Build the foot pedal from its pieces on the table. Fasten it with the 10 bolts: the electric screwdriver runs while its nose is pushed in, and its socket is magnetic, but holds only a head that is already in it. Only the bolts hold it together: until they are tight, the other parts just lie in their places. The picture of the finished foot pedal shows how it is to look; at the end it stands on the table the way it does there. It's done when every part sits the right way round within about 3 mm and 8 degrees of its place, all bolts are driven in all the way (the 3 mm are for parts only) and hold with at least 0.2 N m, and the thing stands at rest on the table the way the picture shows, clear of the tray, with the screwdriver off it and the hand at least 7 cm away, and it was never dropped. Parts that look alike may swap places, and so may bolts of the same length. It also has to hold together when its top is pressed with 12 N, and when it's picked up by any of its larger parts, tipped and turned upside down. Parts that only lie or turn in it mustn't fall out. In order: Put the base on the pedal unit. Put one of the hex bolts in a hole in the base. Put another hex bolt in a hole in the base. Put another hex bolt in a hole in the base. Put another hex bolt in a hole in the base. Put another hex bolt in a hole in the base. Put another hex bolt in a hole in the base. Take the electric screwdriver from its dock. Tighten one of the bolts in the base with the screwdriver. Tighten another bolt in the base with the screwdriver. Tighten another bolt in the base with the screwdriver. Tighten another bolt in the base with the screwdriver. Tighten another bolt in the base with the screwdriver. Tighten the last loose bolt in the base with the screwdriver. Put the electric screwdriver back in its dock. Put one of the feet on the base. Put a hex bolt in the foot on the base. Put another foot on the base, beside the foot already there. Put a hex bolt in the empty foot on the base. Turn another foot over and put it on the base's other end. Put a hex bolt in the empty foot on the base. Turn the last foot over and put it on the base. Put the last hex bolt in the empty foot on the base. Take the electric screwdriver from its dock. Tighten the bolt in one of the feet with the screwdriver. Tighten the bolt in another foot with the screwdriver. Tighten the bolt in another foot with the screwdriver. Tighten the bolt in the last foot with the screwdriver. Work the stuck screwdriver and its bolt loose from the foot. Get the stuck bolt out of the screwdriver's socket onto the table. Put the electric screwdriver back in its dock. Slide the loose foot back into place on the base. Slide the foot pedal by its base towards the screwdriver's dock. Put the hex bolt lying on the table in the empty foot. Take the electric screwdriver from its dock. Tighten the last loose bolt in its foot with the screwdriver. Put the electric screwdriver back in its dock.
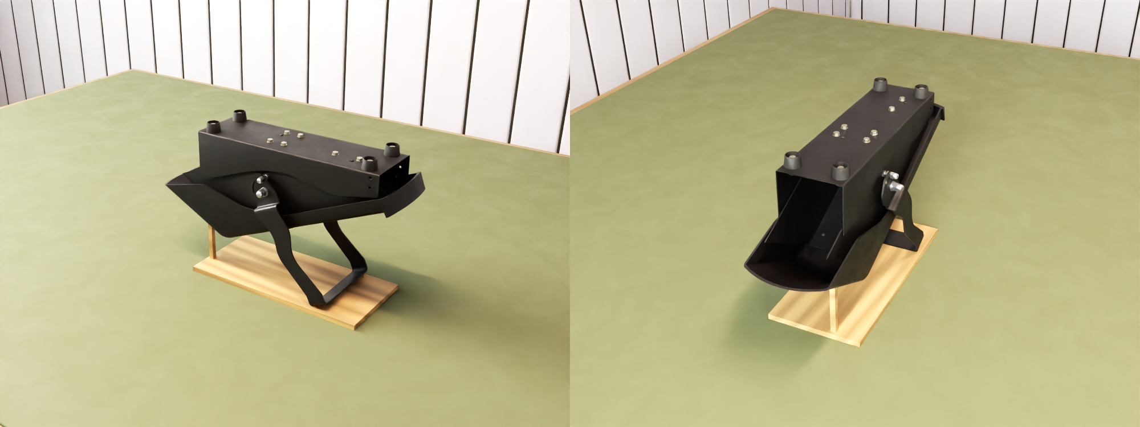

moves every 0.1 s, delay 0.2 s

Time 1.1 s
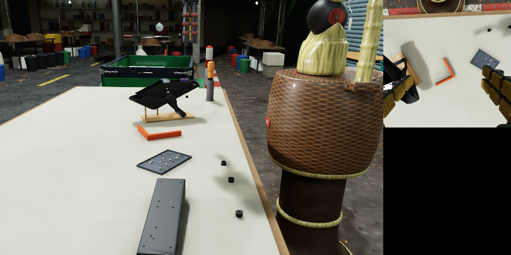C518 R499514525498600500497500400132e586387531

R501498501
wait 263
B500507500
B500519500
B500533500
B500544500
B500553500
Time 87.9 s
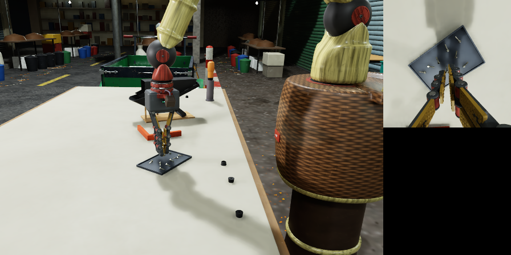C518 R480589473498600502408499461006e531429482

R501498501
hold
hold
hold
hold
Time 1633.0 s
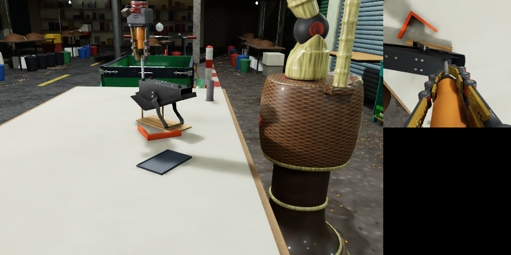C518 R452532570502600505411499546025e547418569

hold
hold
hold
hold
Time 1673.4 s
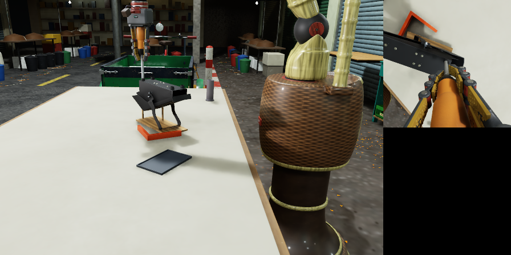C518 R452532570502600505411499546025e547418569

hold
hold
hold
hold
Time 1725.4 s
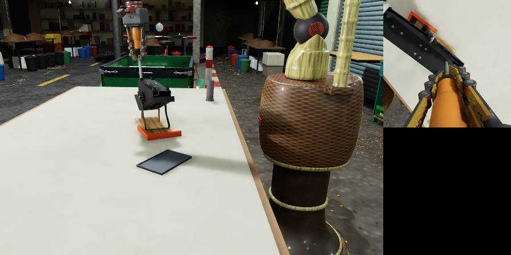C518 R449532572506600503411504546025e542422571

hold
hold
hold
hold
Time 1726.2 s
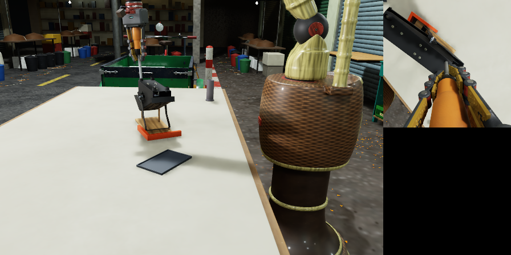C518 R449532572506600503411504546025e542422571

hold
hold
hold
hold
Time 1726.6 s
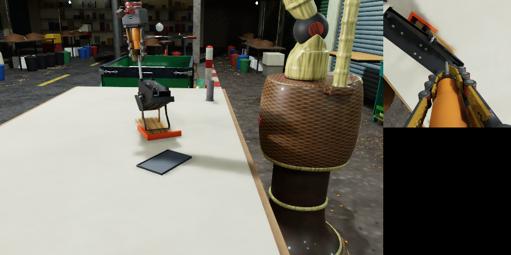C518 R449532572508600501411506546025e541423571

hold
hold
hold
hold
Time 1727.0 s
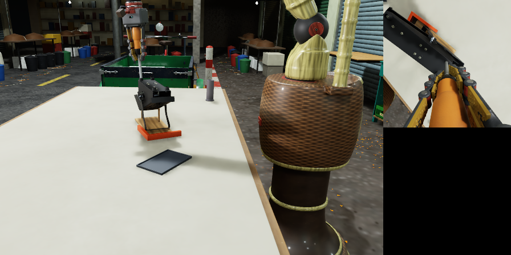C518 R449532572507600502411505546025e542422571

hold
hold
hold
hold
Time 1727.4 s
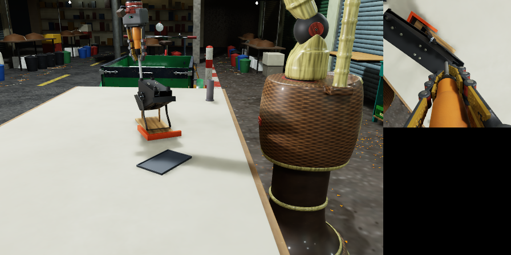C518 R449532572506600503411504546025e542422571

hold
hold
hold
hold
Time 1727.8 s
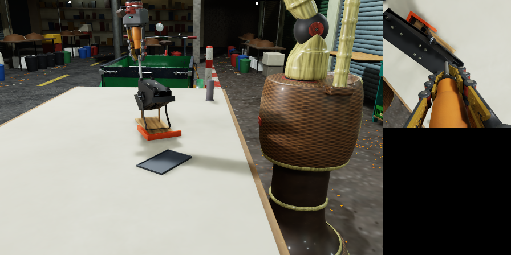C518 R449532572507600503411505546025e542422571

hold
hold
hold
hold
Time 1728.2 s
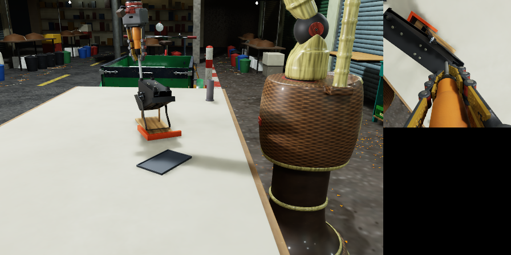C518 R449532572507600503411505546025e542422571

hold
hold
hold
hold
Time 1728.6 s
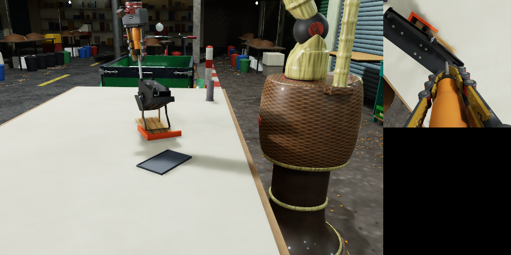C518 R449532572507600502411506546025e541422571

hold
hold
hold
hold
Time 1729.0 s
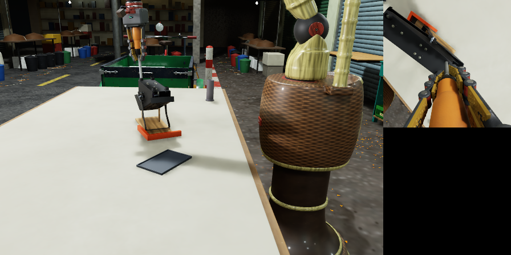C518 R449532572507600503411505546025e542422571

hold
hold
hold
hold
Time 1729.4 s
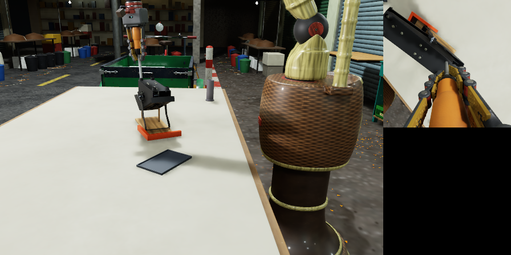C518 R449532572507600502411506546025e542422571

hold
hold
hold
hold
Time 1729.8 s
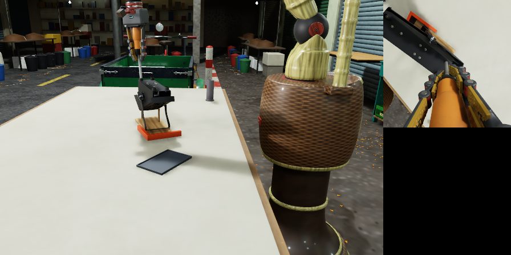C518 R449532572506600503411504546025e542422571

hold
hold
hold
hold
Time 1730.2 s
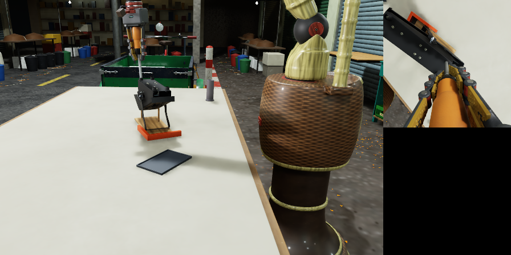C518 R449532572508600501411506546025e541422571

hold
hold
hold
hold
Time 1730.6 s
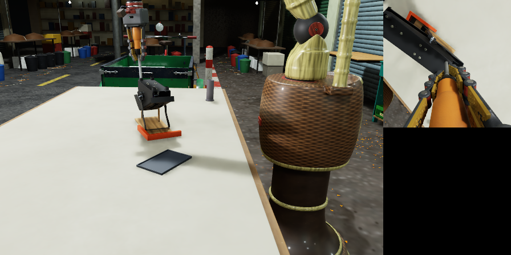C518 R449531572506600503411504546025e542422571

hold
hold
hold
hold
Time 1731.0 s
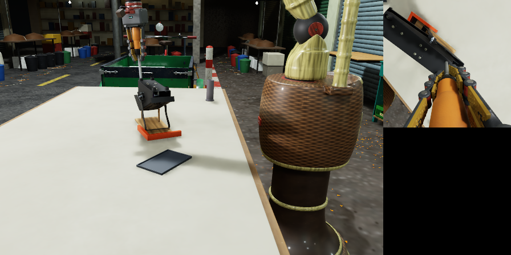C518 R449532572507600502411505546025e542422571

hold
hold
hold
hold
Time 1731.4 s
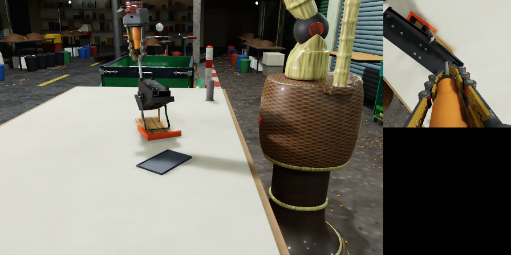C518 R449532572507600502411505546025e542422571

hold
hold
hold
hold
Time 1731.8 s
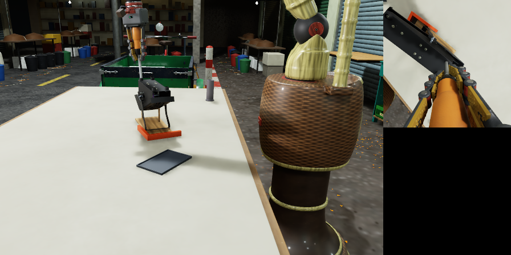C518 R449532572507600502411505546025e542422571

hold
hold
hold
hold
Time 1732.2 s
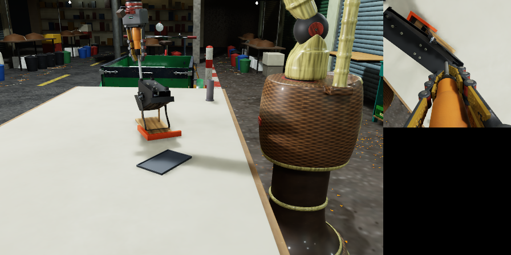C518 R449532572507600502411505546025e542422571

hold
hold
hold
hold
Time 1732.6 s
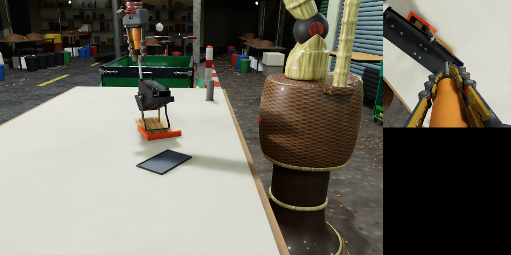C518 R449532572506600503411504546025e542422571

hold
hold
hold
hold
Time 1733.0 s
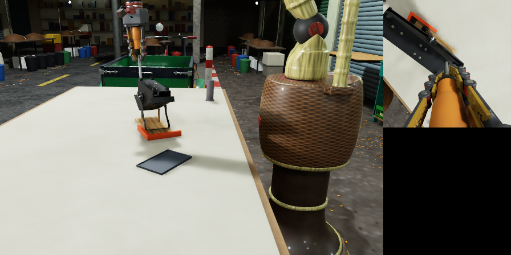C518 R449531572507600502411505546025e542422571

hold
hold
hold
hold
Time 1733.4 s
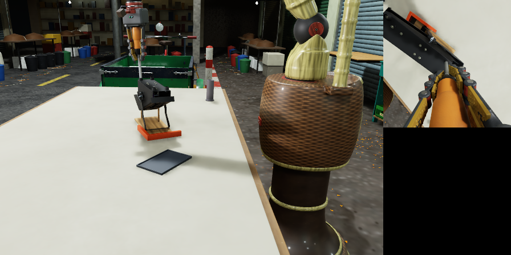C518 R449531572506600502411504546025e542422571

hold
hold
hold
hold
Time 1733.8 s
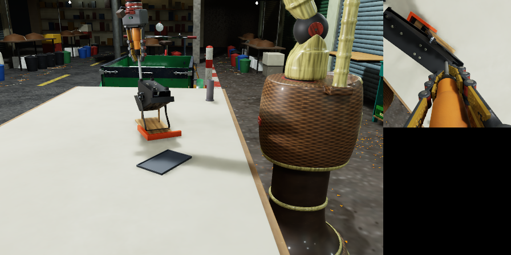C518 R449532572507600502411505546025e542422571

hold
hold
hold
hold
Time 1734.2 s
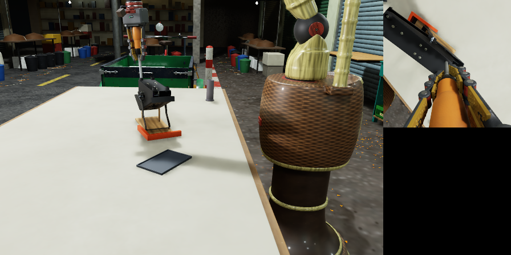C518 R449532572507600502411505546025e542422571

hold
hold
hold
hold
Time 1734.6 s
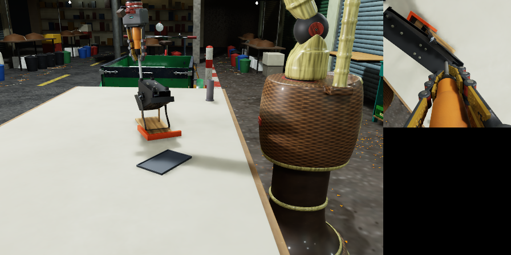C518 R449532572507600502411505546025e542422571

hold
hold
hold
hold
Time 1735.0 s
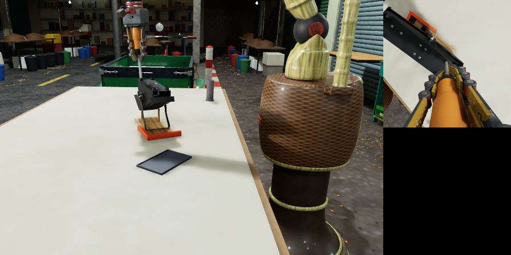C518 R449532572506600503411504546025e542422571

hold
hold
hold
hold
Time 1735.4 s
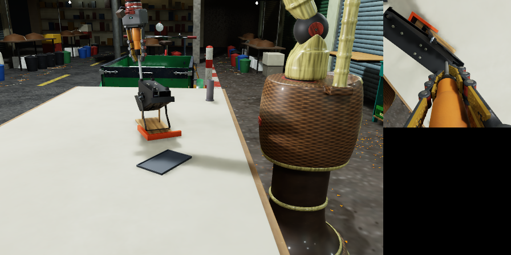C518 R449532572507600502411506546025e541422571

hold
hold
hold
hold
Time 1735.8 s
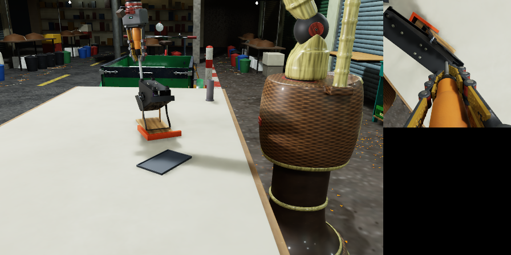C518 R449532572508600501411506546025e541423571

hold
hold
hold
hold
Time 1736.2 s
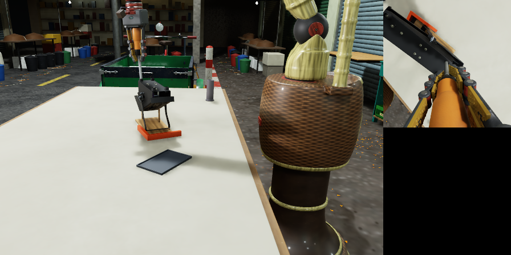C518 R449532572507600502411505546025e542422571

hold
hold
hold
hold
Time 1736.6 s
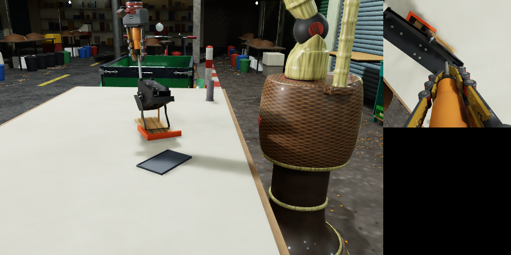C518 R449531572506600503411504546025e542422571

hold
hold
hold
hold
